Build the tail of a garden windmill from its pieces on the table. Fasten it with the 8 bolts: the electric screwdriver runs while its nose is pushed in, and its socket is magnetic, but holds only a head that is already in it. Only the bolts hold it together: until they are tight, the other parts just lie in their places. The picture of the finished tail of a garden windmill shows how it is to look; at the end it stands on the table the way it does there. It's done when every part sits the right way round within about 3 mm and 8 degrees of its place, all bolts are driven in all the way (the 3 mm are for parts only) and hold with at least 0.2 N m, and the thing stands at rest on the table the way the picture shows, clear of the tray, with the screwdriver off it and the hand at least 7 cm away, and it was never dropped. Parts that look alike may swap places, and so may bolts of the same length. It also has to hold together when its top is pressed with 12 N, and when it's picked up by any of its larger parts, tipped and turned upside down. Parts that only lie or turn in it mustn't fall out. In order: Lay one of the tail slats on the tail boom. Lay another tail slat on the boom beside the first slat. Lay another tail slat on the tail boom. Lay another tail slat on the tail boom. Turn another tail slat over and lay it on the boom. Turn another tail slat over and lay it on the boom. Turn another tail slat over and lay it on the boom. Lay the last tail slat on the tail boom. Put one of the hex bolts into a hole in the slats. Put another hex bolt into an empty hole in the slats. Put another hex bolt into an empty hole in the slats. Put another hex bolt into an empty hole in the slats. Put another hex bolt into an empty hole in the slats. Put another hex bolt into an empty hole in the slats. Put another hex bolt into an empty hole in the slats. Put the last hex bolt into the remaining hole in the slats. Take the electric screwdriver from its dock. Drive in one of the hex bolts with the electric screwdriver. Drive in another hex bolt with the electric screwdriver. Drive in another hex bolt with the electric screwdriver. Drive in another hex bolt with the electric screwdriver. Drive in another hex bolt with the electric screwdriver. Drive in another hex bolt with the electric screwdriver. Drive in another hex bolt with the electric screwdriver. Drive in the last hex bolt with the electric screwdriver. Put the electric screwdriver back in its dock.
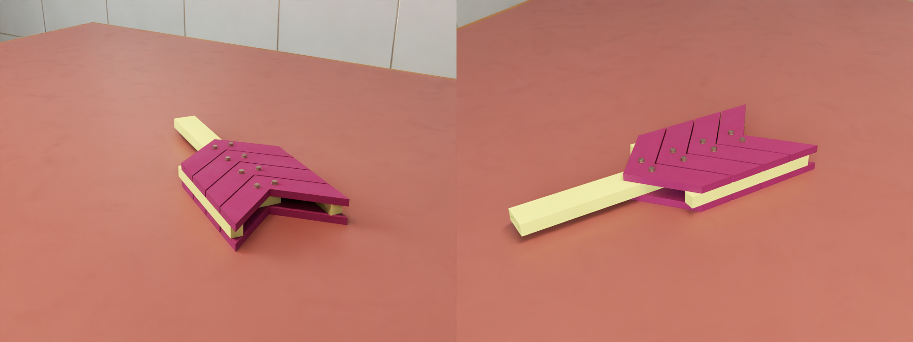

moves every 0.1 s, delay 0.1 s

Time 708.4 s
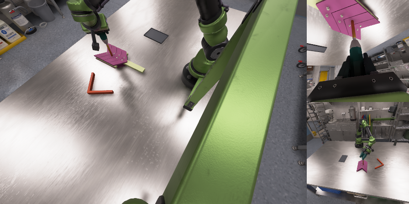C567 R432588385484573567403501476035e511511342

R499499503497500500500
R498501508493500499500
R497503514488500497500
R496505518485500496500
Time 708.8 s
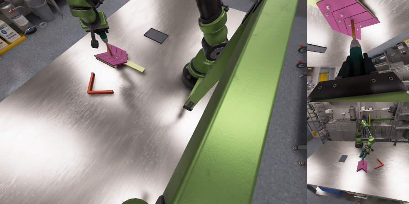C567 R432587387485576563403500476035e511511344

R496506520483500496500
R496508521483500496500
R496507518485500497500
R496506515488500498500
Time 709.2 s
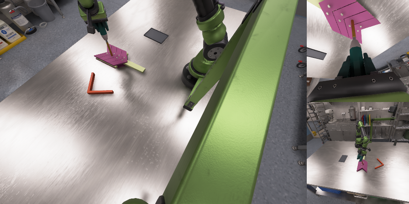C567 R430590394491590542403501477035e508514355

R497500509494500499500
R499493503498500500500
R502488496503500501500
R503484492508500502500
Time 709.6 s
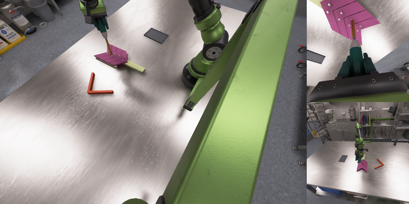C567 R429591398493595530403500477035e506517361

R508484485512500502500
R513486479515500503500
R517490475516500504500
R519493473516500504500
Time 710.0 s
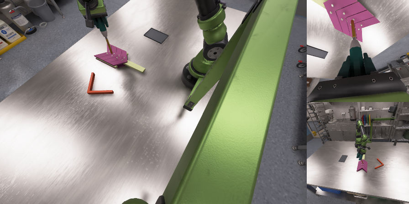C567 R432585393489588546403500476035e512511353

R518495476515500503500
R514497480512501502500
R509499487507501501500
R505501492
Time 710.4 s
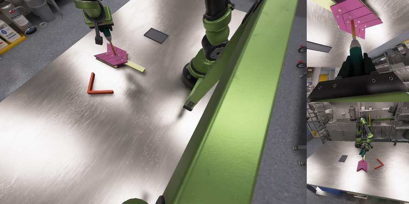C567 R439583383484576564403500476035e519506343

R502501497500500500500
hold
hold
hold
hold
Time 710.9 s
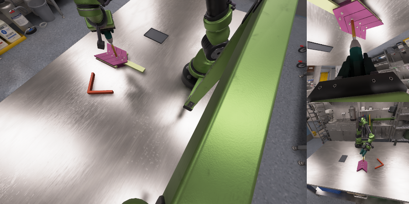C567 R441583381484574565403500477035e519506342

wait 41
R500501499
R501503498
R501504498
R500504499
R500504499
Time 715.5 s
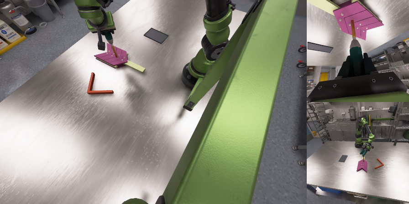C567 R441584380484574565403500477035e519506342

R500504500
R501505500
R501507500
hold
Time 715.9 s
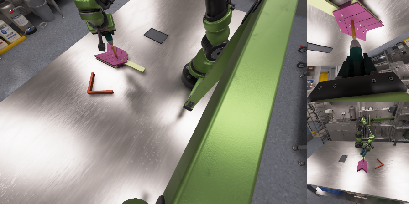C567 R441585380484574565403500476035e518506342

R501506500
hold
R502506499e497501504
hold
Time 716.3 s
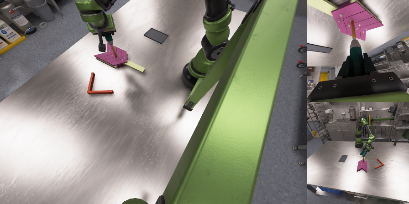C567 R440586380483573566403499476035e518506341

R502507497
hold
hold
hold
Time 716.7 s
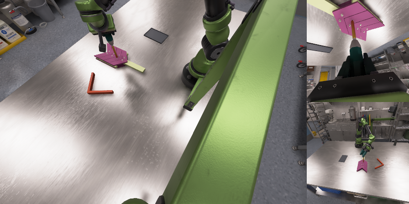C567 R441586380484574566403500476035e518506342

R501506499
hold
hold
hold
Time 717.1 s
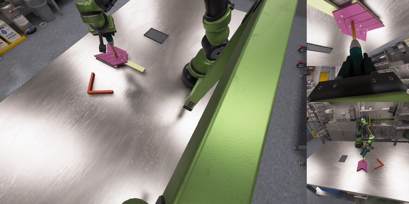C567 R441587380484574566403500476035e518507342

hold
hold
hold
hold
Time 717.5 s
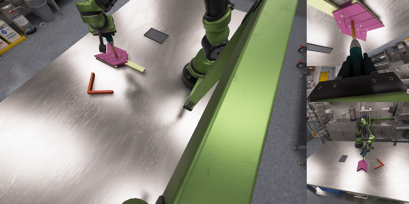C567 R441587380484574566403500476035e518507342

hold
R500505499
hold
hold
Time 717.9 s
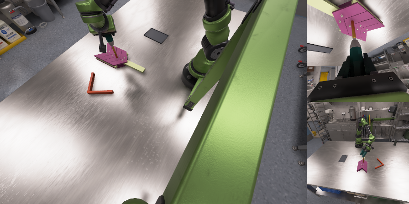C567 R441587380484574566403500476035e518507342

hold
hold
hold
R501505499
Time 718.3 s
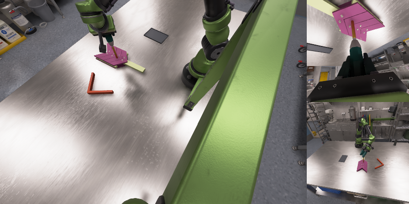C567 R441587380484574566403500476035e517507342

hold
hold
hold
hold
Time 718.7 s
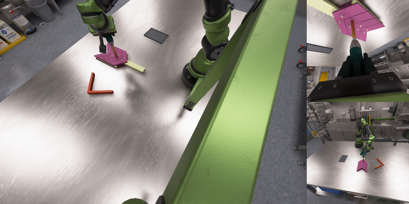C567 R441587380484574566403500476035e517507342

hold
hold
R501505499
hold
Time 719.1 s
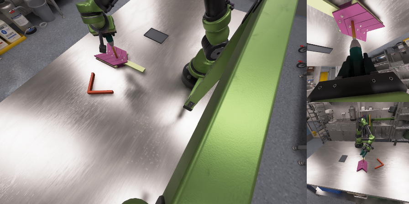C567 R441587380484574566403500476035e517507342

hold
hold
hold
hold
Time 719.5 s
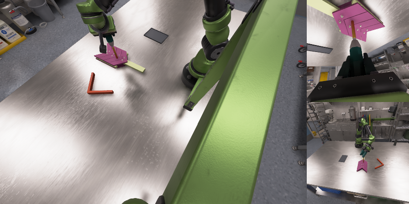C567 R441587380484574566403500476035e517507342

R501505499
hold
hold
hold
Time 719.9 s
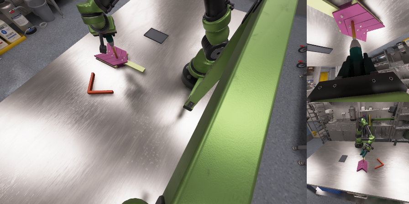C567 R441588380484574566403500476035e517507342

hold
R500505499
hold
hold
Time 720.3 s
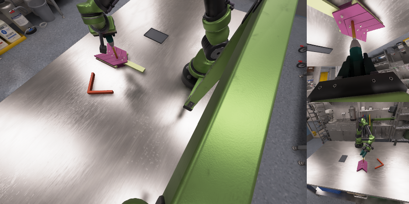C567 R441588380484574566403500476035e517507342

hold
hold
R501504499
hold
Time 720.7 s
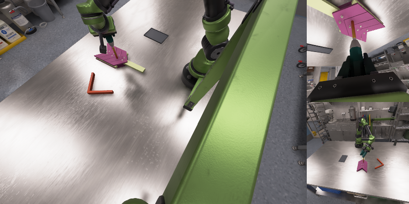C567 R441588380484574566403500476035e517507342

hold
hold
hold
hold
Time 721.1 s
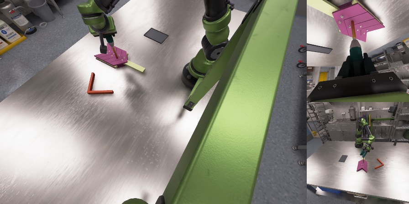C567 R441588380484574566403500476035e517507342

hold
hold
hold
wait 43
R501502499
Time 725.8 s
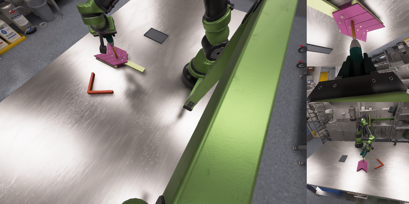C567 R441588380484574566403500476035e517507342

R500500499
R499500503496500499500
R498502508492500498500
R497504514487500497500
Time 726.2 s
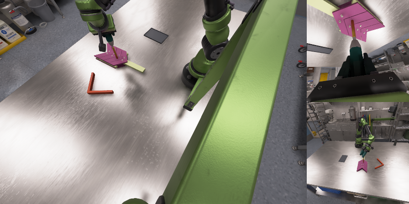C567 R440587381485576563403500476035e517507343

R496506518484500496500
R496507520483500496500
R496508519483500496500
R496508517485500497500
